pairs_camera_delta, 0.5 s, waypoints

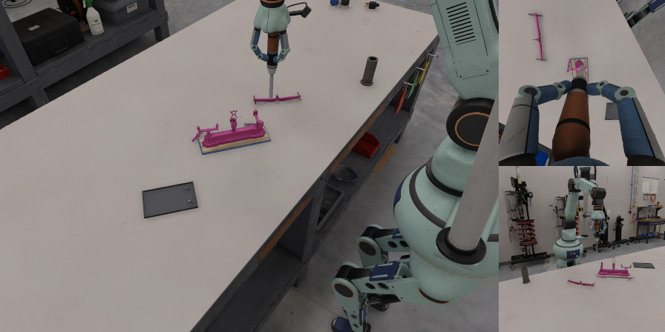R 62 -300 1029, 4 67 74, -31 71 -63, 22, tips 0 -25 144, 14 7 142, -14 7 142. Base. Camera 836, -1 -69 -73

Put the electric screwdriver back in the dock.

position x=+142 y=-97 z=+72 rotation rx=-0.2 ry=+15.8 rz=+13.7 grip=-15 thumb thumb_x=+0 thumb_y=+28 thumb_z=-15 index index_x=-19 index_y=-17 index_z=-16 middle middle_x=+20 middle_y=-18 middle_z=-16
